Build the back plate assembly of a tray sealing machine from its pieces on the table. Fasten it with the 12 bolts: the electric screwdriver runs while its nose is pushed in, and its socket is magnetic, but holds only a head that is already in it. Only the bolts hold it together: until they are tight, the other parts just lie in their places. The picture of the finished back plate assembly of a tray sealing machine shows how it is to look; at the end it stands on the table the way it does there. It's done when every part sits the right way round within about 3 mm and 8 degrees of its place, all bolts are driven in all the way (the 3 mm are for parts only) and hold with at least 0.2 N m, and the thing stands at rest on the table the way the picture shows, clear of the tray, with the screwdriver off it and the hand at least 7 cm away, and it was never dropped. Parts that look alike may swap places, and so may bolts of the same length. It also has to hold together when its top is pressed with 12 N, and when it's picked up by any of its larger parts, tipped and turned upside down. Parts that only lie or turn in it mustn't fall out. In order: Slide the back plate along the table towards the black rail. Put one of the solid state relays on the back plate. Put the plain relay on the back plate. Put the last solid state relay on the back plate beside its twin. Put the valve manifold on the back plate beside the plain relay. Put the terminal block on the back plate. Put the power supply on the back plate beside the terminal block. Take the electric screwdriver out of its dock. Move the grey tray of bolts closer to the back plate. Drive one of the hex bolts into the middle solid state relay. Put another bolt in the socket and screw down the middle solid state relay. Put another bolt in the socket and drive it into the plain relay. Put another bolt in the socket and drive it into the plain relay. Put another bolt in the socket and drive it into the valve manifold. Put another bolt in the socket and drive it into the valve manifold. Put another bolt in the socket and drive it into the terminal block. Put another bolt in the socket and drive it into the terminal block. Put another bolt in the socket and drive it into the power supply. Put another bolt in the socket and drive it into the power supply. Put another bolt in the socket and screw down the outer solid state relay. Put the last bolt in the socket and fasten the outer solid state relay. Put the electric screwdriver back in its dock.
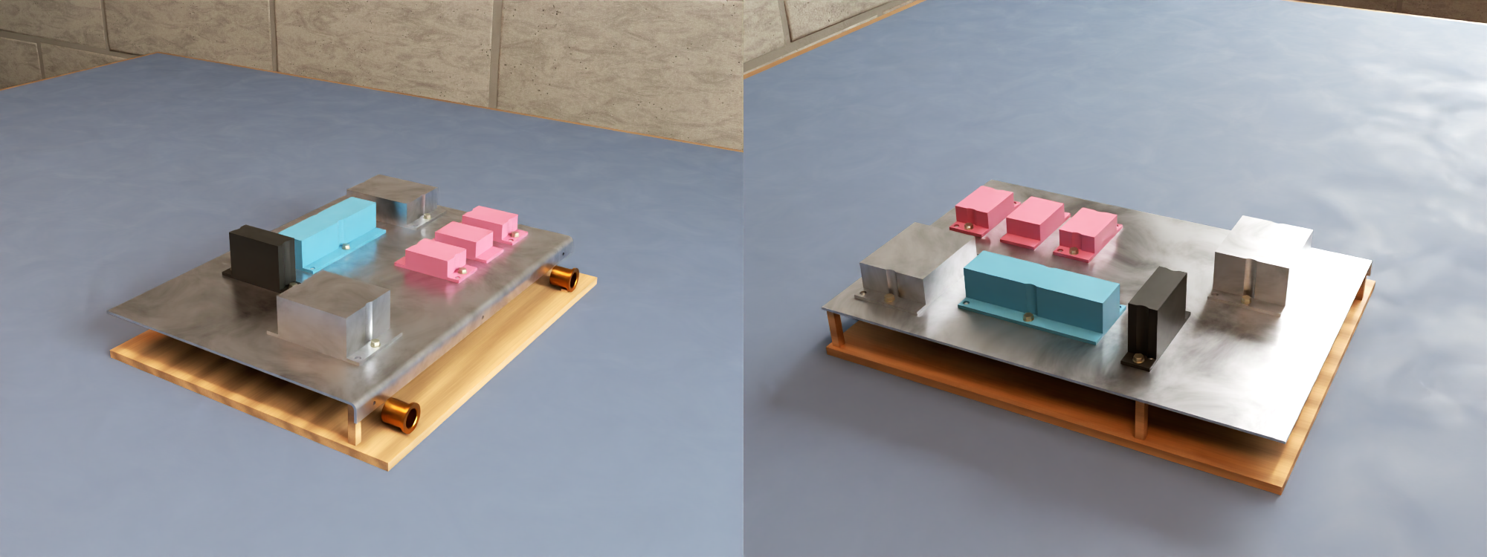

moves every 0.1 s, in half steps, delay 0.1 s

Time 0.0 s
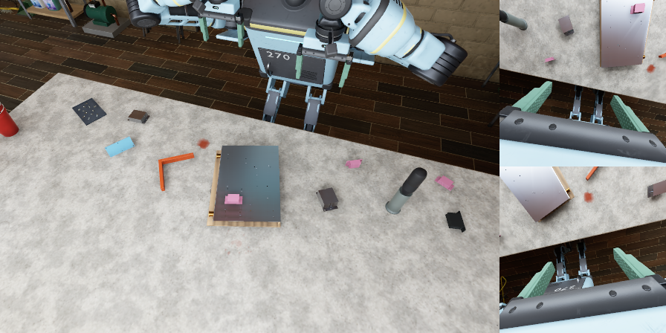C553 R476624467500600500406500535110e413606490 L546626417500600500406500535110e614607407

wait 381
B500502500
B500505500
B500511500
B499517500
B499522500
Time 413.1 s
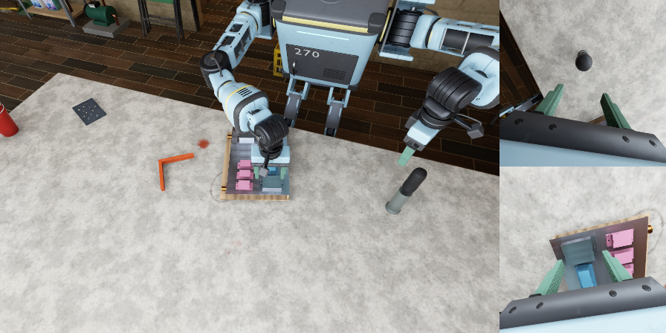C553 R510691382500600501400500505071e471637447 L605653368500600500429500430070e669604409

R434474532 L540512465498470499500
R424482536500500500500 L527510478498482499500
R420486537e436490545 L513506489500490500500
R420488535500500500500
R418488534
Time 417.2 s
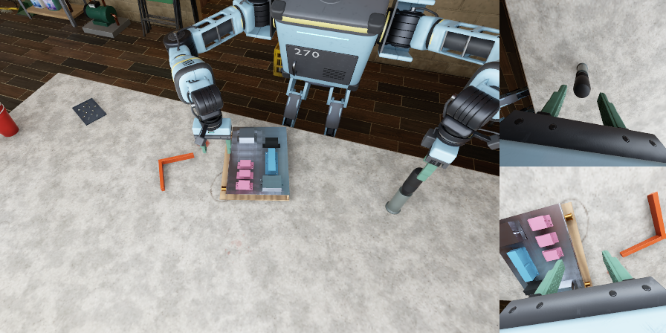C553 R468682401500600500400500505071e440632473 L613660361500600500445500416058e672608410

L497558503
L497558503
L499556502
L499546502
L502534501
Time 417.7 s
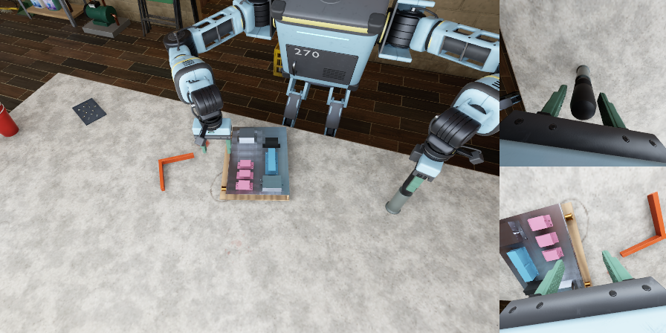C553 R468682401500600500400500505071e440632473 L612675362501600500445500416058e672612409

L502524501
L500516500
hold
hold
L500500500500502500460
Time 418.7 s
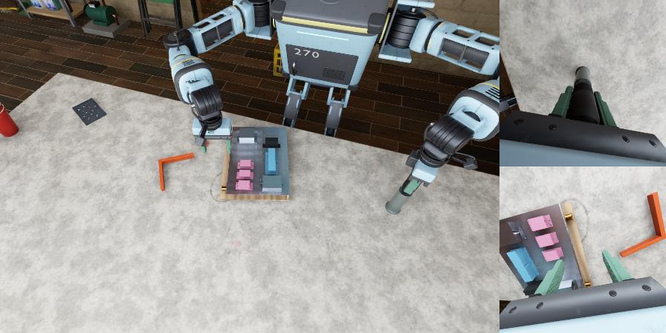C553 R468682401500600500400500505071e440632473 L612679362500600500445500417037e672615409

L502500501500500500490
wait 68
L500496500
L500492500
L498478499
L498466499
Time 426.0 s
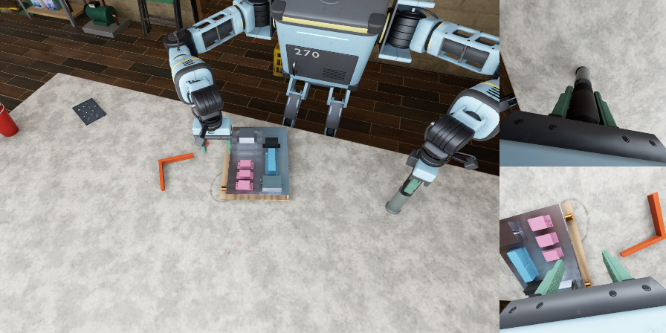C553 R468682401500600500400500505071e440632473 L612679362500600500445500417037e673615409

L496450499e498478501
L496440499
L498432501
L501430504
L499420502
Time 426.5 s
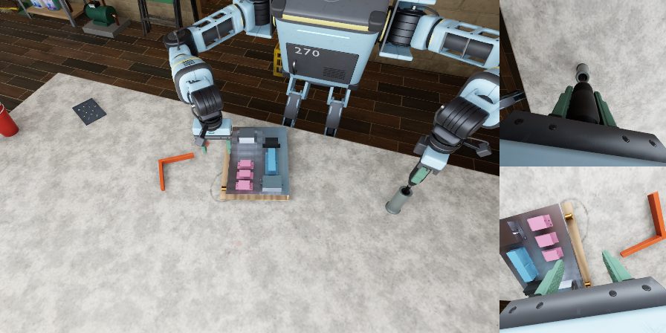C553 R468682401500600500400500505071e440631473 L612664362500600499445500417037e672610410

L500420500e491468504
L500426500
L502436501
L500452500500500500500
L500474500
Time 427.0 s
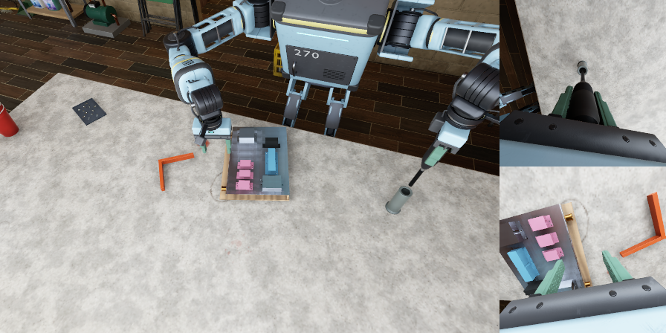C553 R468682401500600500400500505071e440632473 L612645362500600499445500417037e671603411

L501486498
hold
hold
L499498502
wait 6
B500499500
B500496500
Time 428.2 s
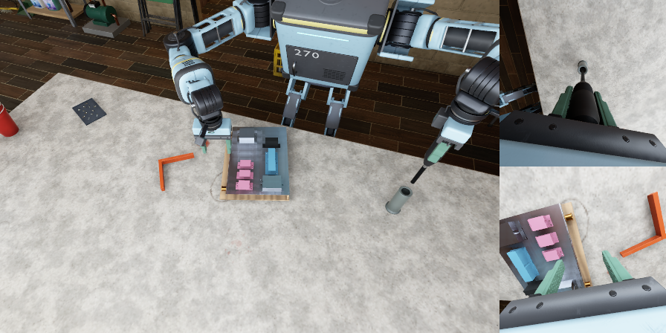C553 R468682401500600500400500505071e440632473 L612642362500600500445500417037e670601411

B500493500
B500490500
B500487500
B500485500
B500483500
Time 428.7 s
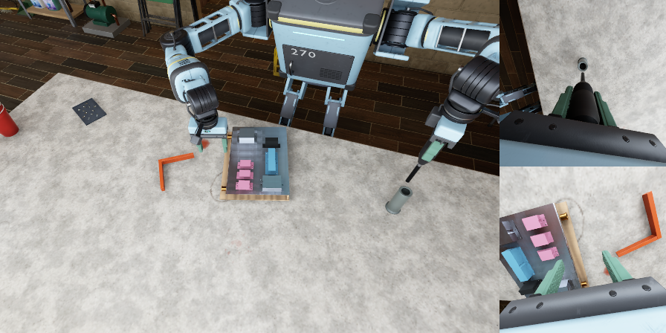C553 R464682403500600500400500505071e436632474 L608642363500600500445500417037e666602412

B500480500
B500477500
B500474500
B500472500
B500471500
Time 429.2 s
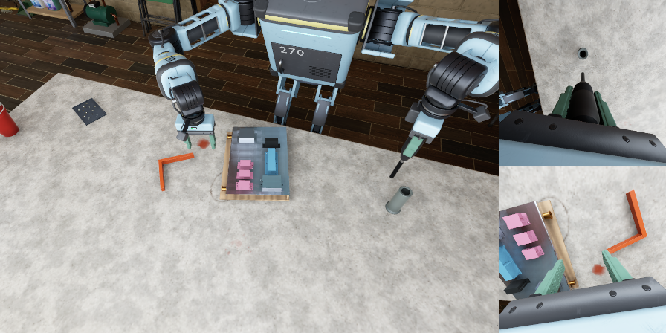C553 R453682407500600500400500505071e425632478 L597642368500600500445500417037e655602416

B500470500
B500467500
B500465501
B500464501
B500464500
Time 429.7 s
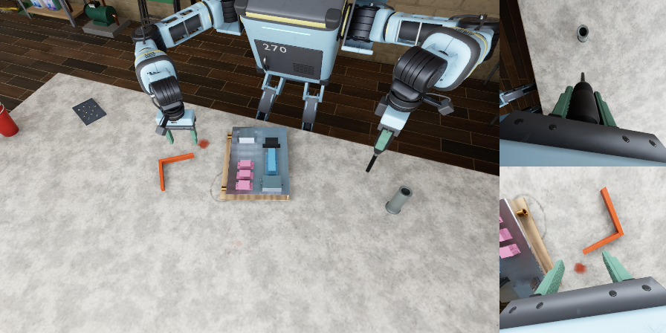C553 R437682413500600500400500505071e408632484 L581642374500600500445500417037e639602423

B500463500
B500462500
B500461500
B501461500
B501461500
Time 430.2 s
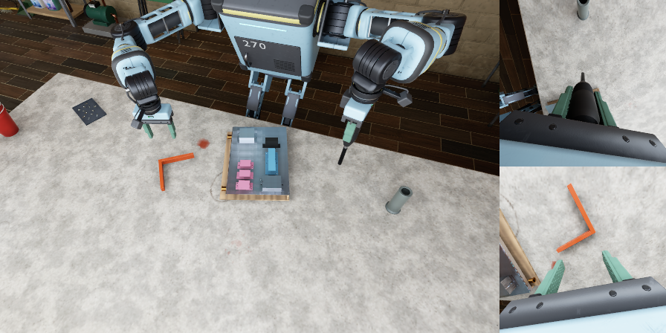C553 R417682420500600500400500505071e389632492 L561642381500600500445500417037e619602430

B500461500
B500461500
B500462500
B500463500
B500465500
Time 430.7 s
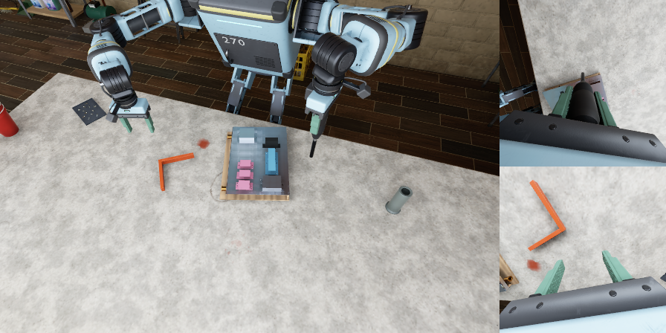C553 R397682428500600500400500505071e369632499 L541642389500600500445500417037e599601437

B500466500
B500467501
B500468501
B500470500
B500472500
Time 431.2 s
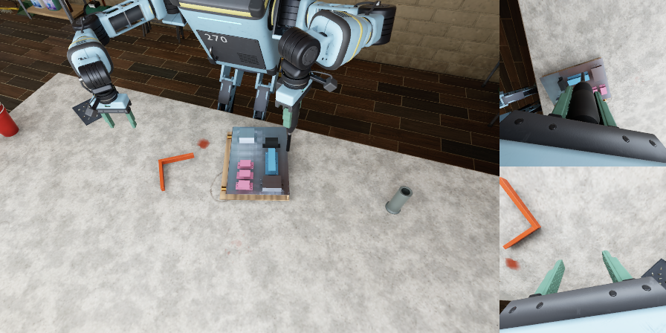C553 R380682434500600500400500505071e351632505 L524642395500600500445500417037e582601444

B500474500
B500476500
B500479500
B500481500
B500484500
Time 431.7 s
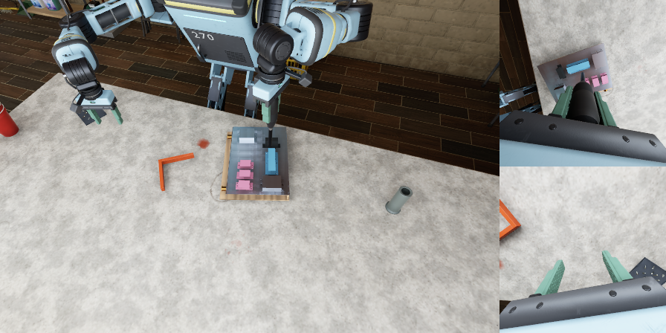C553 R366682439500600500400500505071e338632510 L510642400500600500445500417037e569601449

B500487500
B500489500
B500492500
B500495500
hold
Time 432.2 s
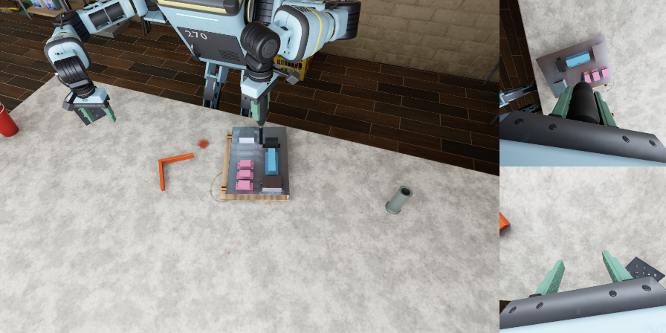C553 R360682441500600500400500505071e331632513 L504642403500600500445500417037e562601451

hold
hold
hold
hold
hold
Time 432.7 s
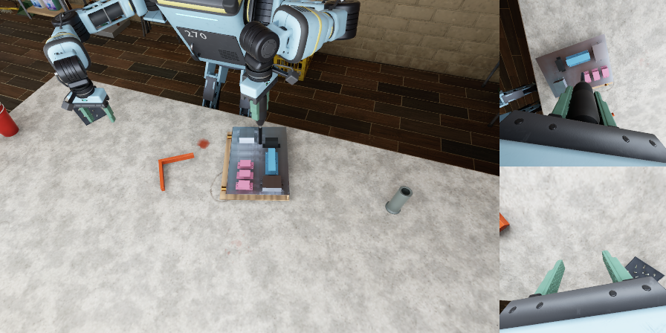C553 R360682441500600500400500505071e331632513 L504642403500600500445500417037e562601452

hold
hold
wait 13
R499500502500500500539
R494502509500496500500
R487506519500492500500
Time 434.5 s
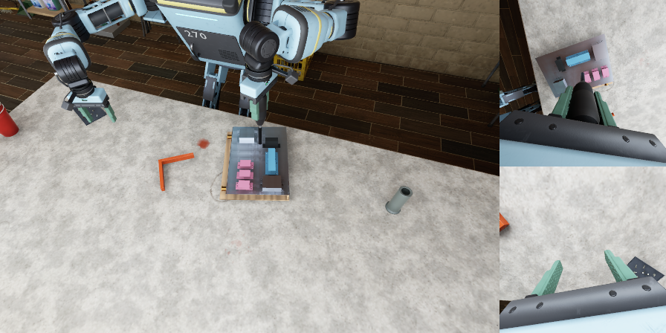C553 R360682442500600500400500504086e331632513 L504642403500600500445500417037e562601452

R473512532500486500500
R460520543500480500500
R448524555500474500500
R439528565500468500500
R436530570500468500500
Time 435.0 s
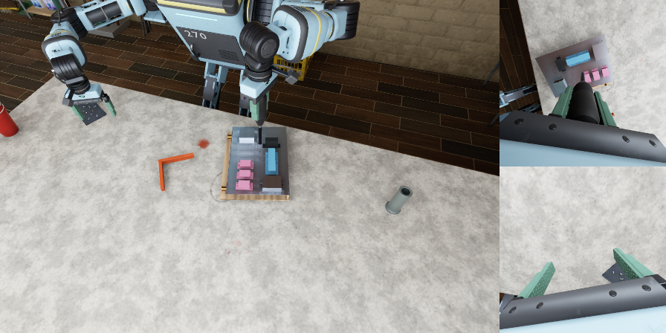C553 R349687453500600500401500486110e324634524 L504642403500600500445500417037e562602452

R436532570500468500500
R438530570500466500500e475496580
R438528570500466500500
R438526570500468500500
R438528570500468500500
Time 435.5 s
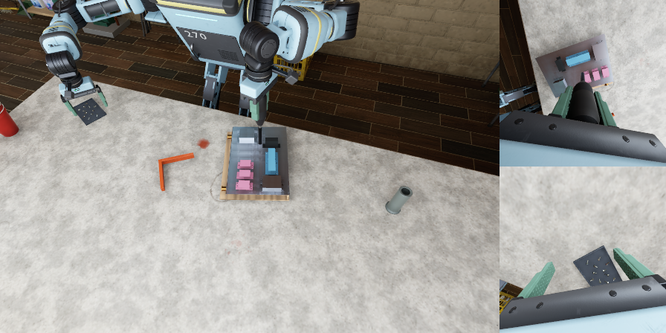C553 R332695473500600500411500455110e317634546 L504642403500600500445500417037e562602452

R444528564500470500500
R453526554500474500500
R465518538500480500500
R475512524500488500500
R487506511500494500500
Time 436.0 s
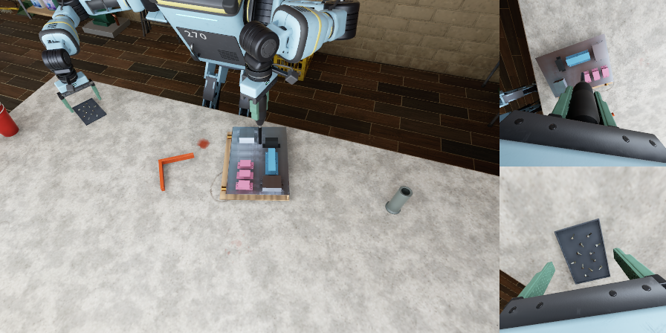C553 R319702487500600499424499435110e315633563 L504642403500600500445500417037e562602452

R497502505
hold
R500500500
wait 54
R500502500
R498506501
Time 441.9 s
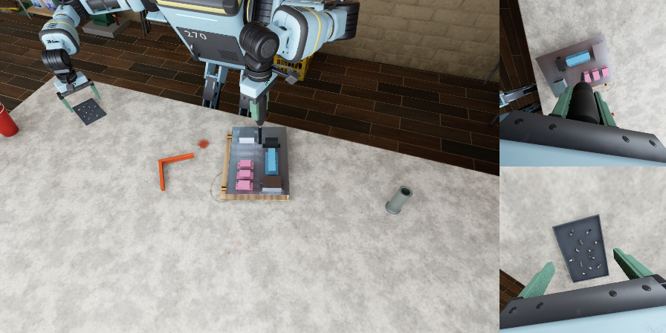C553 R318702488500600499425499434110e315633564 L504642403500600500445500417037e562602452

R496512501
R496520501500498500500
R495528503
R495532505502498501500
R495530503
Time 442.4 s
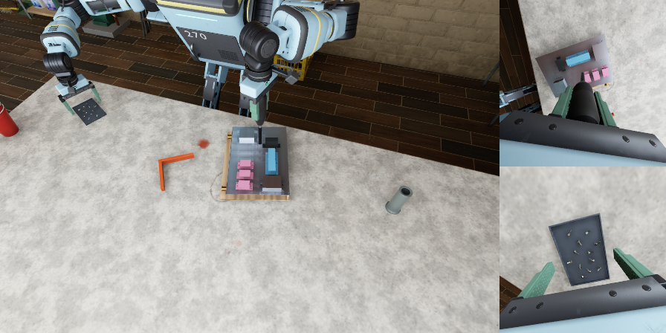C553 R317707488500600499426500433110e315635564 L504642403500600500445500417037e562602452

R498524501
R499518502
R500512500
R500506500
hold
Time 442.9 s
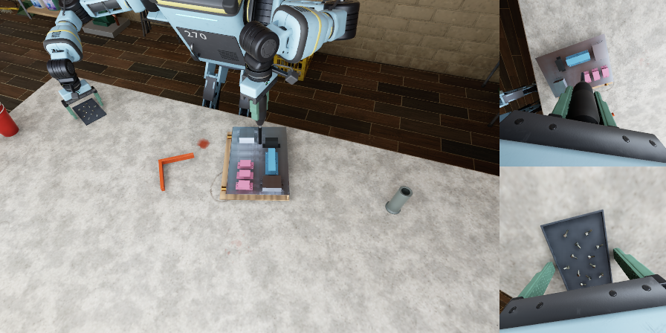C553 R316713489500600500426500433110e315636563 L504642403500600500445500417037e562602452

R500500500500500500460
R500500500500500500460
R500500500500500500460
R498500499498500499490
R498500499498500499490e500492500
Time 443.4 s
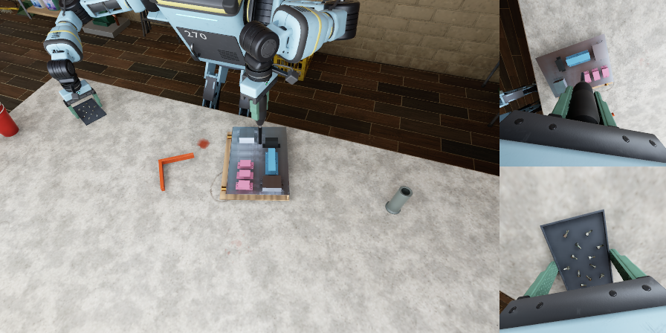C553 R316713489500600500426500433096e316637563 L504642403500600500445500417037e562602452

R498500499500500500490
hold
hold
hold
hold
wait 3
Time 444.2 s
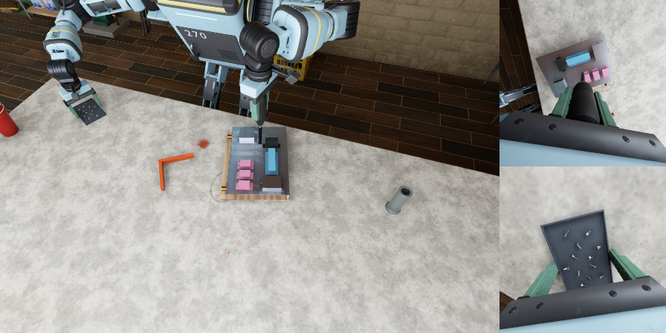C553 R316713489500600500426500433096e316636562 L504642403500600500445500417037e562601452

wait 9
R498496499
R501494498
R508488494
R519482491
R535480484
R546474481
R556476476
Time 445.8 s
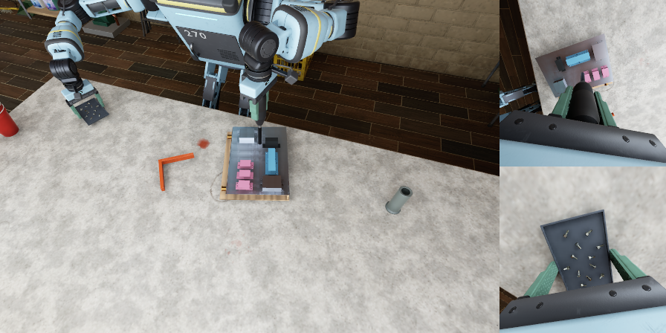C553 R322711486500600500426500433096e316636561 L503642403500600500445500417037e562601452

R561480475
R560484477
R558484476
R561484475e504502462
R561484473
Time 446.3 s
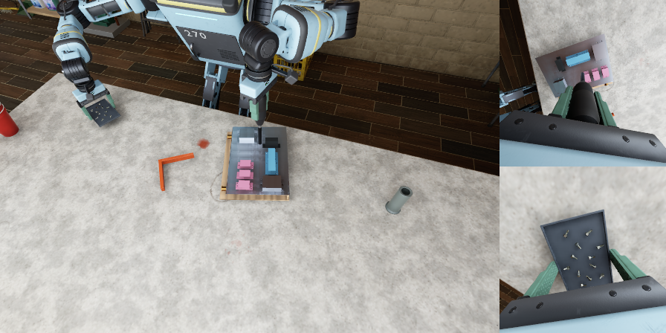C553 R338707479500600500426500433096e316638553 L503642403500600500445500417037e562601452

R563484473
R563484473
R561484475
R559486474498502499500e512502454
R559486474
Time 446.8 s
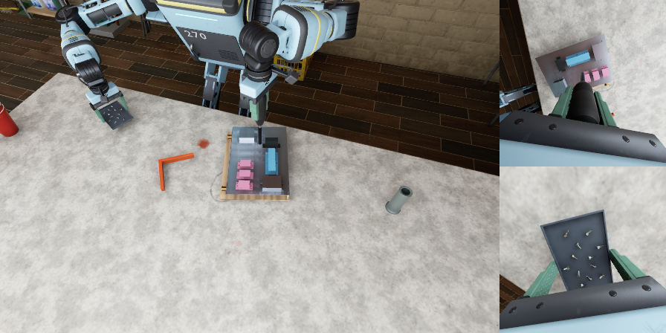C553 R355704472500600500426500433096e319640541 L503642403500600500445500417037e562601452

R561486475
R561484473
R563486473
R563486473
R561486475e528500448
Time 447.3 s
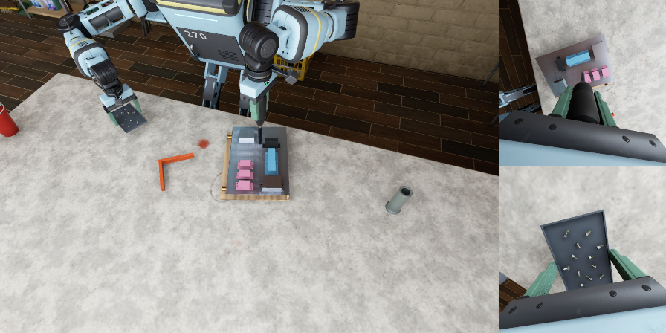C553 R372702465500600500425500433096e324642527 L504642403500600500445500417037e562602452

R552486476
R540488482
R528490487
R517490492
R507492498
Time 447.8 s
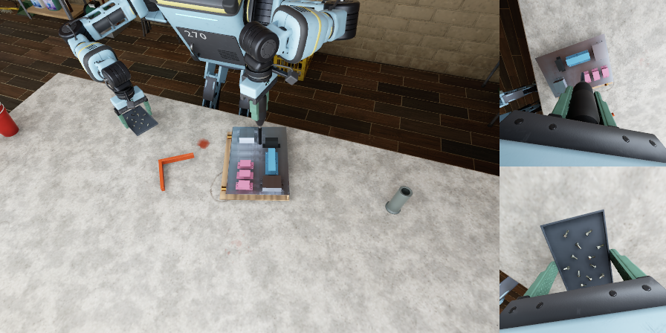C553 R383700459501600500425500433096e330642517 L504643403500600500445500417037e562602452

hold
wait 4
R502494501500502500500
hold
hold
R499494502 B500505500
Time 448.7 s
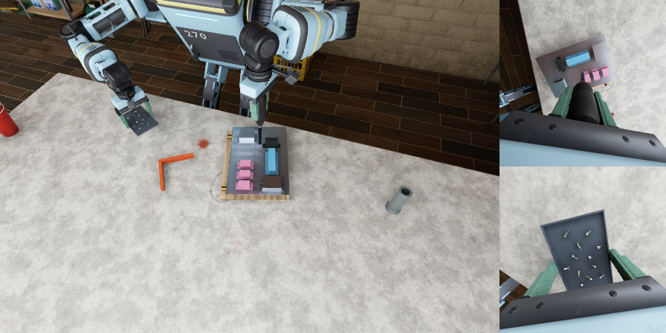C553 R384700459501600500425500434096e331642516 L504642403500600500445500417037e562602452

B500512500
B500519500
B500525500
B500530500
B500532500
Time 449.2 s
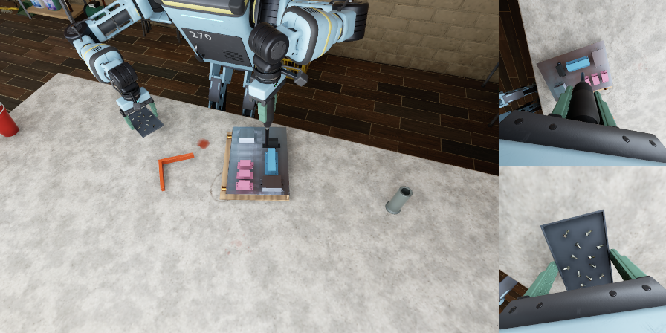C553 R391700457501600499425500434096e338642513 L511642400500600500445500417037e569602449

B500531500
B500528500
B499524500
B499518500
B500511500
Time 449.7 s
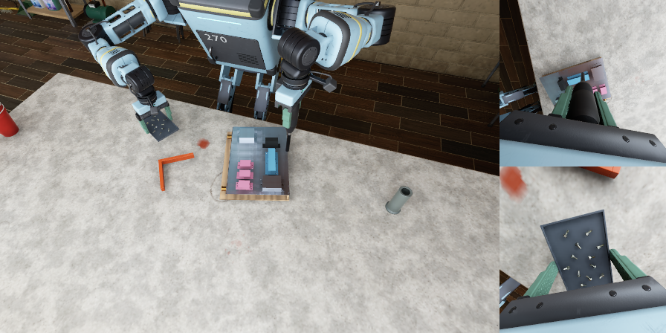C553 R406700451501600500425500434096e353642508 L526643394500600500445500417037e584602444

hold
hold
hold
hold
hold
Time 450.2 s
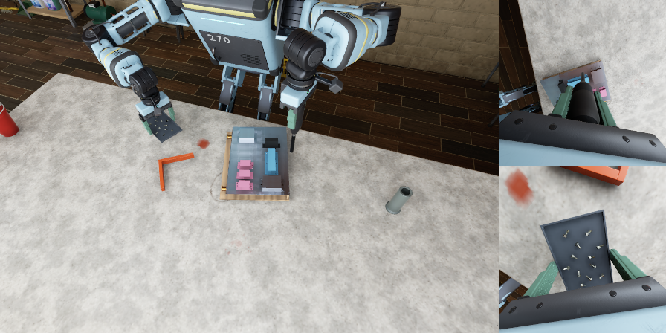C553 R408700450501600500425500434096e356642507 L528642394500600500445500417037e586602442

hold
R500494500
hold
hold
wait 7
R499502502
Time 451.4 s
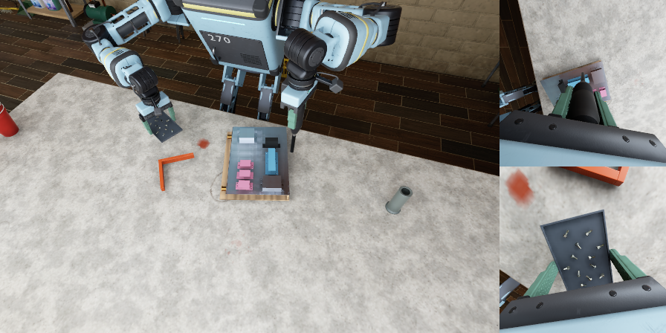C553 R408700450501600500425500434096e356642507 L528642393500600500445500417037e586602443

R499510502
R501522502
R502530501
R501532502
R501528502
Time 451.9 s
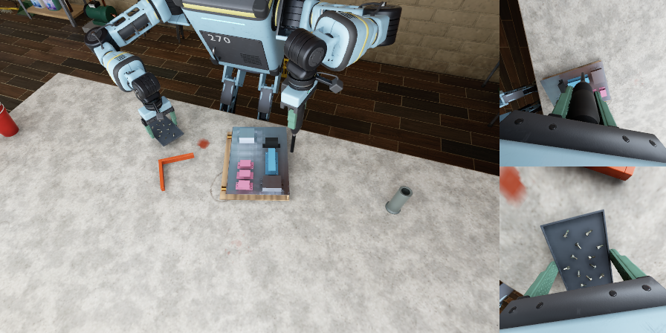C553 R408707450501600500425500434096e356645507 L528642393500600500445500417037e586602443

R501522502
R499512502
R499504502
R500500500
R500498500
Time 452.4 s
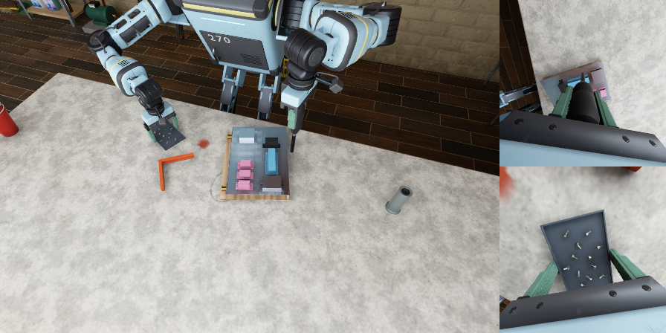C553 R409713451501600500425500434096e357648508 L528642393500600500445500417037e586602443

R500496500
hold
hold
hold
hold
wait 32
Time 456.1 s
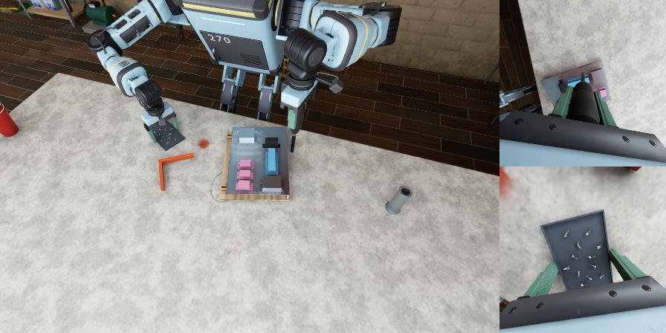C553 R408713450500600500425500434096e357649508 L528642393500600500445500417037e586602443

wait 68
R501496502
R502498501
R500500500
hold
hold
hold
hold
hold
hold
hold
hold
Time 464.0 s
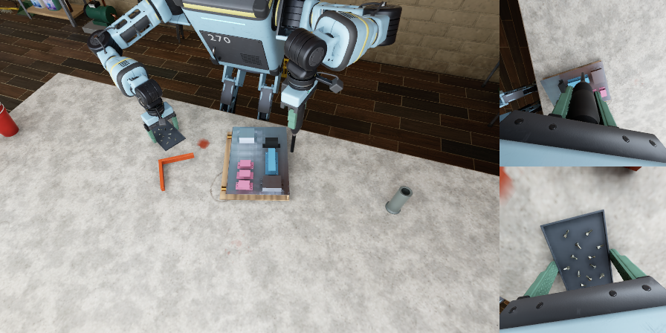C553 R408713450500600500425500434096e357649508 L529642394500600500445500417037e586602443

hold
hold
hold
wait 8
R499504502500500500514
hold
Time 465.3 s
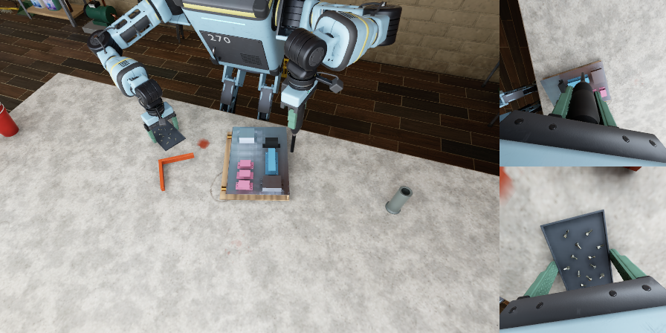C553 R408713450501600500425500434096e357649508 L529642394500600500445500417037e586602443

R500498500
R502492501
R502484499498504499500
R501478496498510501500
R500476492496522501460
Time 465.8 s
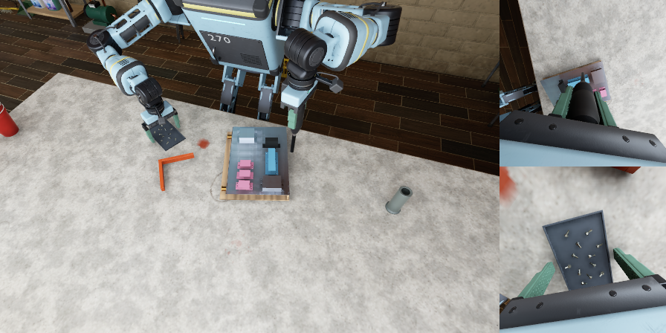C553 R409711450500600499423500436110e357648508 L529642394500600500445500417037e586602443

R504478485493540502460
R504484476489558501460e507496489
R506490469487572501460
R503494464485578500460
R503498464482582499460
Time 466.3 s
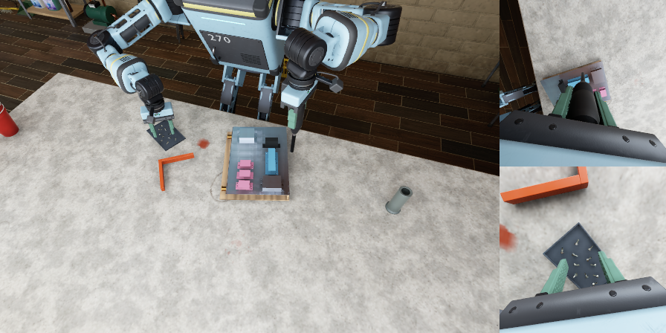C553 R410706444496600491402495481050e358647505 L529642394500600500445500417037e586601443

R503498466482578497468
R504498470485568496500e514510487
R504498476486552496500
R504498485490536497500
R502500492494520498500
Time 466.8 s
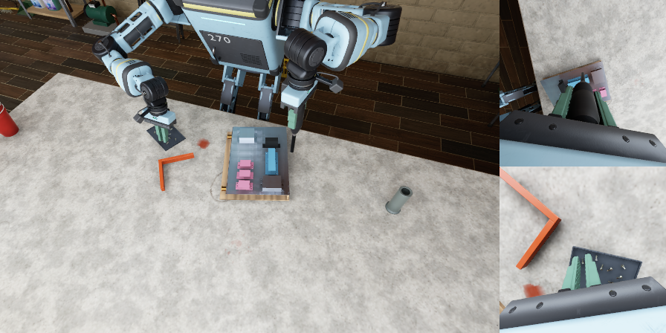C553 R411706436490598481409499542011e362651502 L529642394500600500445500417037e586602443

R501498498498508499500
hold
hold
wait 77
R500502500498500501500
R500504500496498501500
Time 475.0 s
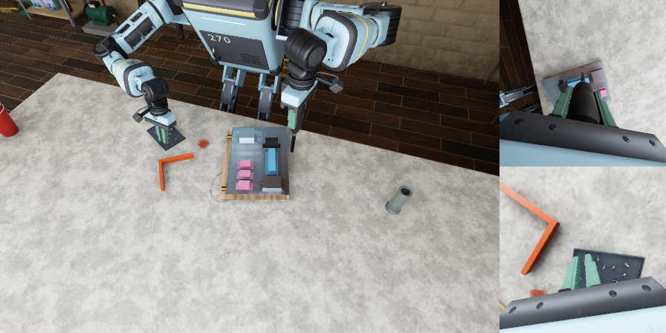C553 R411706435489597480412500548011e363652502 L529642394500600500445500417037e586601443

R500510500495494503500
R502516501493490504500
R502518501490490506500
R499516502491492504500
R499514502
